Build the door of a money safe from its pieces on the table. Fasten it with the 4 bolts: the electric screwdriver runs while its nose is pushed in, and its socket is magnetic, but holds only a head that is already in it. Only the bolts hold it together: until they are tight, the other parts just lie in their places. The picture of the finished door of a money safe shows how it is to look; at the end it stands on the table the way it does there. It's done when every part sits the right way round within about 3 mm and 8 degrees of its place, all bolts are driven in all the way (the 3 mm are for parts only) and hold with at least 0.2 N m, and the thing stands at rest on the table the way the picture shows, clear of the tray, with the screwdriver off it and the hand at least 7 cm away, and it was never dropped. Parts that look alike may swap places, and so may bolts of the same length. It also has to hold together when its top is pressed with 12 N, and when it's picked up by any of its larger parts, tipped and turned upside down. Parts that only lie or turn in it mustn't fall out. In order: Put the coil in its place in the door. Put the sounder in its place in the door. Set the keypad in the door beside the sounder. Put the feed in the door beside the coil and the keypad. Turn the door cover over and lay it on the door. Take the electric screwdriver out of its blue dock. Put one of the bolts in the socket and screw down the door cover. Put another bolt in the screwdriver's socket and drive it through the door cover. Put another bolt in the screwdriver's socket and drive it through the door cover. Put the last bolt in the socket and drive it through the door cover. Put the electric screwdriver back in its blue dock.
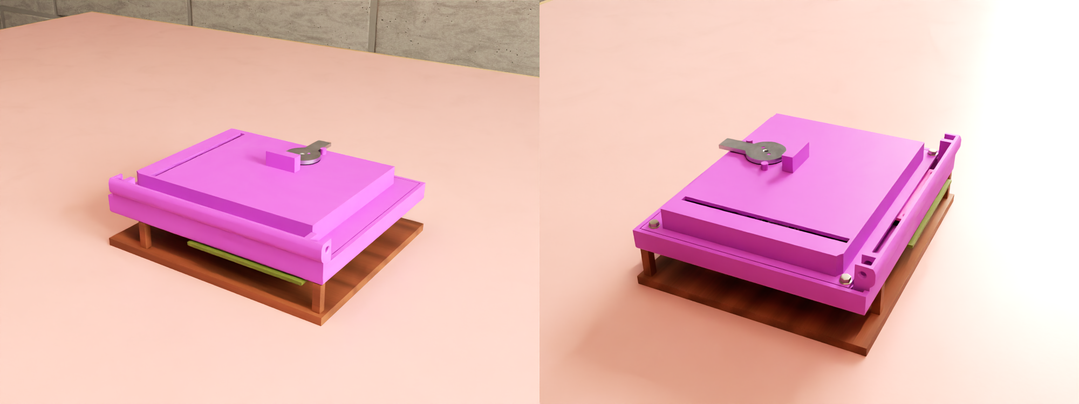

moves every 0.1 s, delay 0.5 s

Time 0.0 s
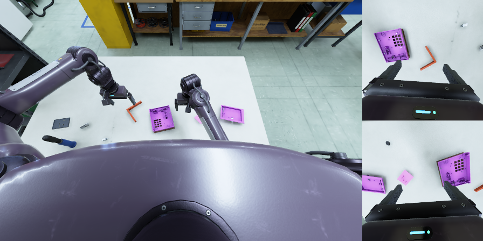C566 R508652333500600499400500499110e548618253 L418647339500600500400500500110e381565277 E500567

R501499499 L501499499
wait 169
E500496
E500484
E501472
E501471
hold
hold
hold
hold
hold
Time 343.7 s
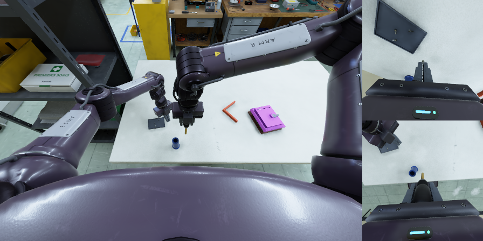C560 R505617314500600500600500502035e571522305 L478672348519595475579500562002e432574306 E500560

B517435502
B516435502
B516435501
B516437501
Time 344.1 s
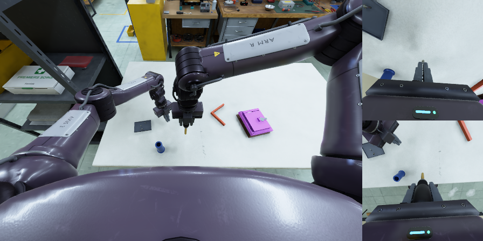C560 R505617314500600500600500502035e573522306 L478672348519595475579500562002e434574307 E500560

B516440502
B515444502
L499499498 B514448502
B512453501
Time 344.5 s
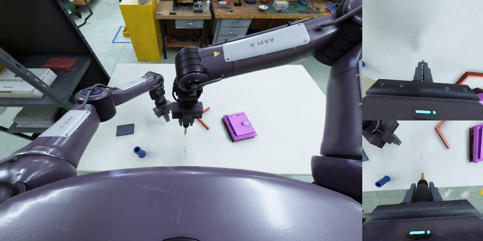C560 R504617314500600500600500502035e572522306 L477672348519595475579500562002e433574306 E500560

B511459501
R499498498501500500500 B509465501
B507472501
B505480500
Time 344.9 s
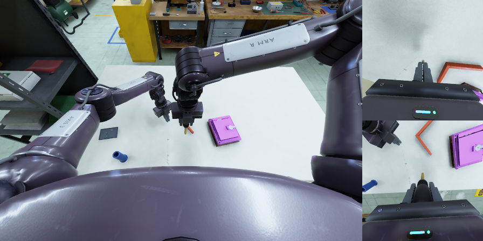C560 R504617314500600500600500502035e572522305 L477672348519595475579501562002e433574306 E500560

B503488500
hold
hold
hold
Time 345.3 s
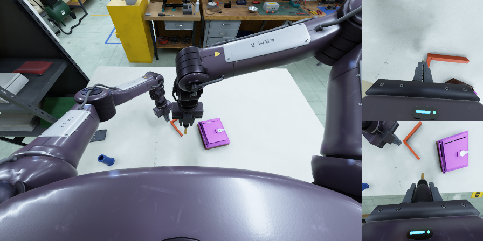C560 R504617314500600501600500502035e570522305 L477672348519595475579501562002e431574306 E500560

hold
hold
hold
hold
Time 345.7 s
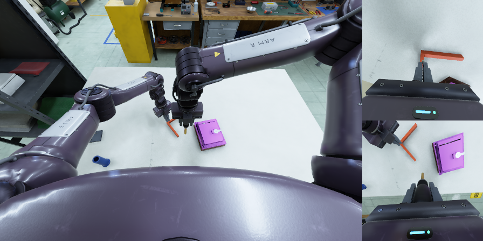C560 R504617314500600501600500502035e572522305 L477672348519595475579500562002e433574306 E500560

hold
hold
hold
hold
